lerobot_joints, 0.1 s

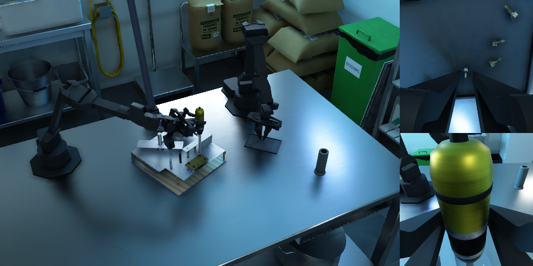R joints 48 26 75 74 46 93, 366 78 246, -8 94 -33, 100 9 0, 34. L joints 15 -1 135 0 46 140, 322 399 17, 0 0 -100, -82 -58 0, 13. Camera 1635 -504 1308, -71 32 -63, 42 91 -1
{"right_j1.pos": 47.8, "right_j2.pos": 26.2, "right_j3.pos": 74.7, "right_j4.pos": 73.6, "right_j5.pos": 46.1, "right_j6.pos": 93.2, "right_grip.pos": 52, "left_j1.pos": 15.1, "left_j2.pos": -0.7, "left_j3.pos": 134.6, "left_j4.pos": 0.1, "left_j5.pos": 46.2, "left_j6.pos": 140.2, "left_grip.pos": 19}

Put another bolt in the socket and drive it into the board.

{"right_j1.pos": 47.9, "right_j2.pos": 26.3, "right_j3.pos": 74.7, "right_j4.pos": 73.6, "right_j5.pos": 46.1, "right_j6.pos": 93.2, "right_grip.pos": 44, "left_j1.pos": 15.1, "left_j2.pos": -0.4, "left_j3.pos": 134.8, "left_j4.pos": 0.0, "left_j5.pos": 45.8, "left_j6.pos": 140.2, "left_grip.pos": 19}
